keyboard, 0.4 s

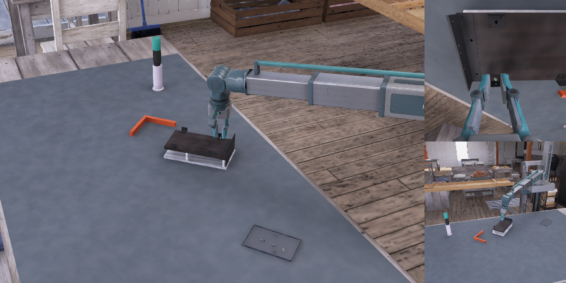R 48 1016 1660, 3 99 16, -97 -1 25, 18. Base. Camera 1097, 1 54 84, 100 -2 0

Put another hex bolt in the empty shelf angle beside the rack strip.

> d13 r45 s48 i4 q26 j1 x1
